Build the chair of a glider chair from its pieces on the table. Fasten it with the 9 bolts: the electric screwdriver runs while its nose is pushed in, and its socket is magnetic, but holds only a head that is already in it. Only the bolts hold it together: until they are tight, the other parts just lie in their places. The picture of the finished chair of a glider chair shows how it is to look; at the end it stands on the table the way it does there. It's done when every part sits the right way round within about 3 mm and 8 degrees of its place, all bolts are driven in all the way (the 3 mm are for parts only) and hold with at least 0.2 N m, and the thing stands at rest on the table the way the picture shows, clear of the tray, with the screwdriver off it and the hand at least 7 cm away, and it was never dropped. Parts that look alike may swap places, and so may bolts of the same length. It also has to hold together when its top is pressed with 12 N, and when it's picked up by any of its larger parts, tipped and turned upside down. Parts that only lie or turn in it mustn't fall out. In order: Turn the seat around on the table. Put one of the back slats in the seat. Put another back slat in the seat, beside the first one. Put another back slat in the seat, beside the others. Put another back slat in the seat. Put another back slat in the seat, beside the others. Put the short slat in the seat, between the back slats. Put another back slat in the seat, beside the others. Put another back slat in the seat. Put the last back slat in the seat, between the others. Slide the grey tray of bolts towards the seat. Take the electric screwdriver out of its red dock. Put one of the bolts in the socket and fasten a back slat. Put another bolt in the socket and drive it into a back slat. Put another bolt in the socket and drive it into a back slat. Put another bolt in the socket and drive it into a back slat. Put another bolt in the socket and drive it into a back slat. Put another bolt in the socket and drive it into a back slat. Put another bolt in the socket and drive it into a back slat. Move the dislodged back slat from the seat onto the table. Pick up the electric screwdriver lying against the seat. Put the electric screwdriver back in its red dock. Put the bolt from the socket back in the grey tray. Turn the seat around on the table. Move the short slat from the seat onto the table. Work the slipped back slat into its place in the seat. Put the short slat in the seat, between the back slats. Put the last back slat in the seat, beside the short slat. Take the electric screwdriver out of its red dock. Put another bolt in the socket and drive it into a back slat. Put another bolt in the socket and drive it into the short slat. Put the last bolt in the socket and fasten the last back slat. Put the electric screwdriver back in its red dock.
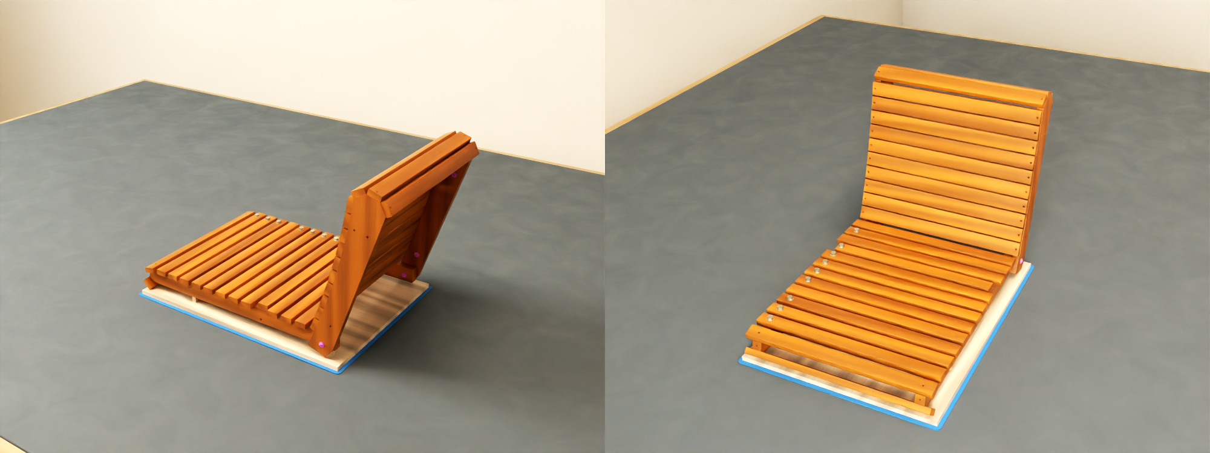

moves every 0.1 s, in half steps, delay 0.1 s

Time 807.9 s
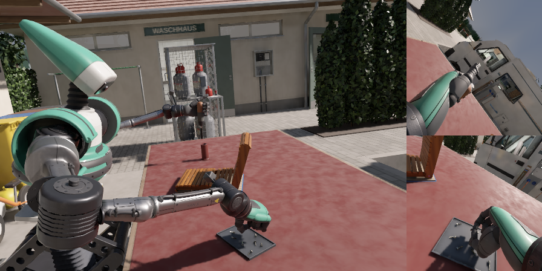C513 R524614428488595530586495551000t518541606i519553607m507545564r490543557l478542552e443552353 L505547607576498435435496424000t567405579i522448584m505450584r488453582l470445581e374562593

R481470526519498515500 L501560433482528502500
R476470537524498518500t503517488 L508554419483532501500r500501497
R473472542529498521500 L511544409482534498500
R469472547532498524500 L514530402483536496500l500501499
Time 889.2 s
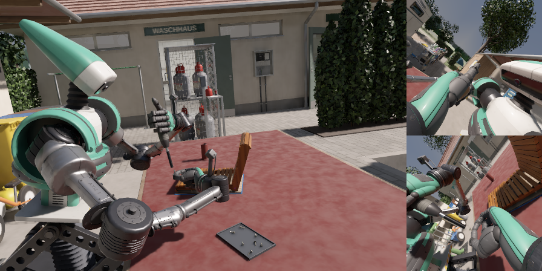C513 R469587478405503531531511594000t518541606i519553607m507545562r490543556l478541551e456575375 L447536481413497451453529583000t567405579i522452582m505455580r489460577l471454577e421594564

R494498498505528496500
R497496498506530494500
R497498498506532494500
R497498498506534494500e452504464
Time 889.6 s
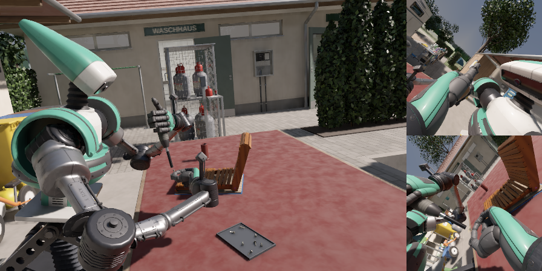C513 R468586479413504549549506587000t518541606i519553607m507545562r490543556l478541551e448577369 L447536481413497451453529583000t567405579i522452582m505455580r489460577l471454577e421594564

R495498497506534494500
R495498497508534495500
R494498498508536495500e444508473
R496498499506536494500e439516479
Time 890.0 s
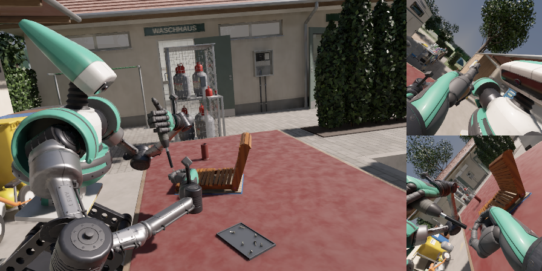C513 R468586479427505568568500573000t518541606i519553607m507545562r490543556l478541551e439577362 L447536481413497451453529583000t567405579i522452582m505455580r489460577l471454577e421594564

R496498499506534494500
R496498499506534494500e440520489
R496498499506532494500
R496498499506530494500e435528501
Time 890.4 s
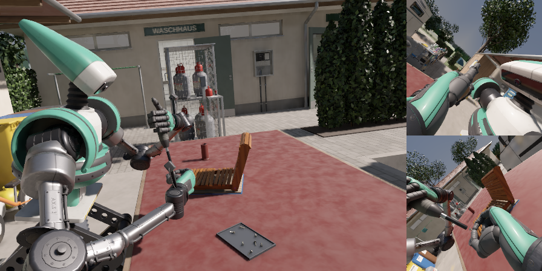C513 R468586480448504585585494552000t518541606i519553607m507545562r490543556l478541551e424581358 L447536481413497451453529583000t567405579i522452582m505455580r489460577l471454577e421594564

R496498499506528494500
R496500499508526495500
R497500498505522496500
R498500499504514498500
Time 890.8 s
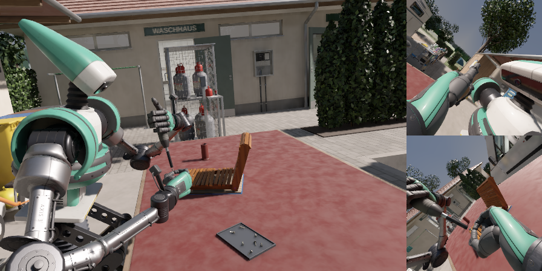C513 R468585480462502593592489538000t518541606i519553607m507545562r490543556l478541551e415584358 L447536481413497451453529583000t567405579i522452582m505455580r489460577l471454577e420594564

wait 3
Lr500500496
hold
R500498500
hold
hold
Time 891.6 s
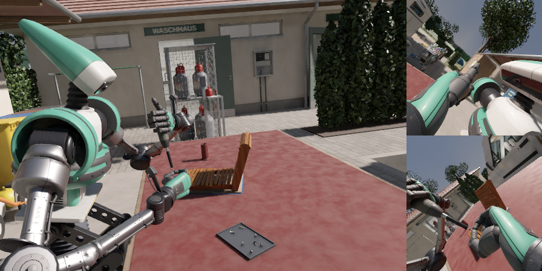C513 R468585480466502594593488534000t518541606i519553607m507545562r490543556l478541551e412586359 L447536481413497451453529583000t567405579i522452582m505455580r489460577l471454577e420594564

hold
hold
hold
hold
hold
hold
hold
Rt502517488
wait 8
R499498502503498492500
R499498504509496479500e483534530
R498496506514492468500
R499494504514490464500
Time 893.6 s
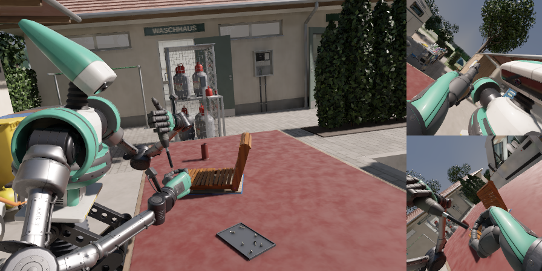C513 R468585480465502594592482535000t518541606i519553607m507545562r490543556l478541551e410589361 L447536481413497451453529583000t567405579i522452582m505455580r489460577l471454577e420594564

R501492503510492471500
R499494502
R497494501
R497494501
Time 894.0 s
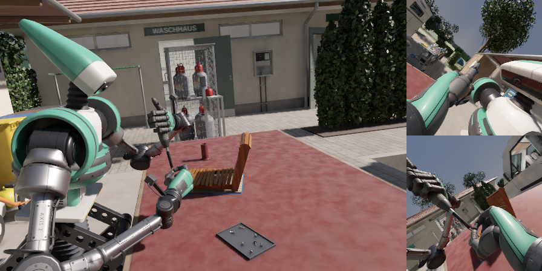C513 R468584481461502592585463537000t518541606i519553607m507545562r490543556l478541551e408595368 L447536481413497451453529583000t567405579i522452582m505455580r489460577l471454577e421594564

hold
R501496503
R503496502
R503496502
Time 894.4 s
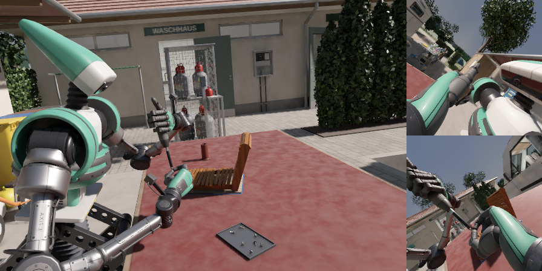C513 R468584481461502592585463537000t518541606i519553607m507545562r490543556l478541551e408595368 L447536481413498451453529583000t567405579i522452582m505455580r489460577l471454577e421594564

R503496502
R503498502
R502498501497502508500 L500500500
R498500499493506522500
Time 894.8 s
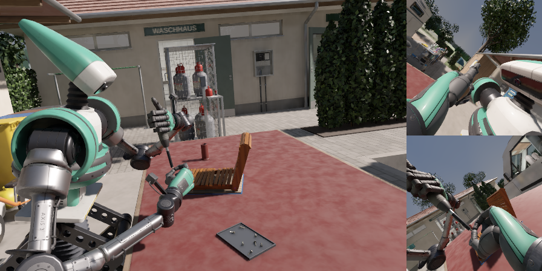C513 R469583481461502592585463537000t518541606i519553608m507545562r490543556l478541551e409596369 L447536481413498451453529583000t567405579i522452582m505455580r489460577l471454577e421594564

R494500498490508534500
R492500497488510537500
R492498497489508528500
R494498498
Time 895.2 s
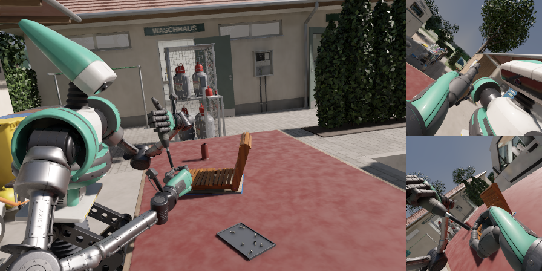C513 R469584481465500594592482535000t518541606i519553608m507545562r490543556l478541551e411589362 L447536481413498451453529583000t567405579i522452582m505455580r489460577l471454577e421594564

R496498499
hold
hold
hold
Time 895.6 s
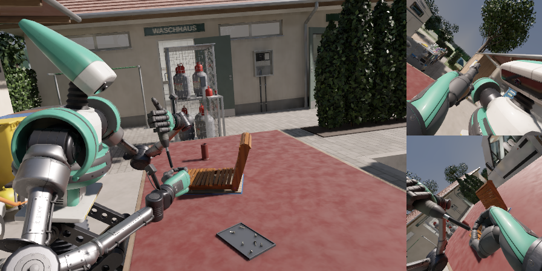C513 R468584481467501594594489533000t518541606i519553608m507545562r490543556l478541551e412586359 L447536481413498451453529583000t567405579i522452582m505455580r489460577l471454577e421594564

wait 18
R499498504499490502500
R501498510497476505500e555482496
R502500508493464507500
R504500505493462507500
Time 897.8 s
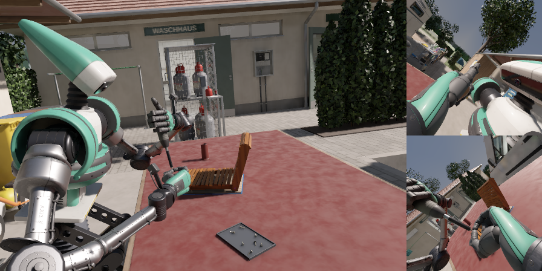C513 R468584481460501592591490540000t517541606i519553608m507545562r490543556l478541551e417585359 L447536481413498451453529583000t567405579i522452582m505455580r489460577l471454577e421594564

R502500501495476504500t504517488 Lr500500496
R500498500497498501500
R497498501498498499500
R499498502496482502500
